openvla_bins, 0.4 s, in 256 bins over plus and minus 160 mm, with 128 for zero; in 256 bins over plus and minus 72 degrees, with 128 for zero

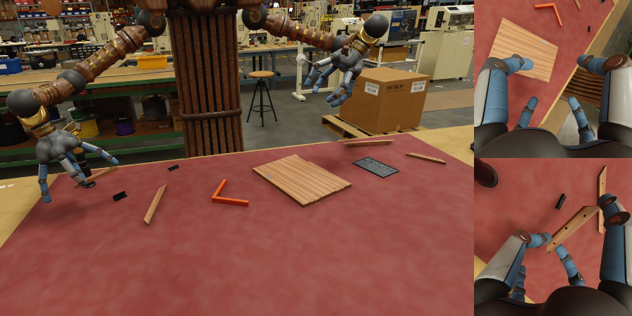R -518 72 967, 34 82 47, 48 27 -83, 18, tips 0 -18 178, 116 0 177, 0 20 178, -116 0 177. L 324 -243 1090, -57 77 27, -80 -47 -37, 119, tips 0 75 179, 64 0 179, 0 -64 179, -64 0 179. Base. Camera 589, -5 -89 -44

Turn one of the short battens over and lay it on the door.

190 93 141 141 152 118 4 128 128 128 128 128 128 128 128 128 128 128 128 58 134 115 123 117 152 110 128 116 128 116 128 128 128 140 128 140 128 128 128 128 128
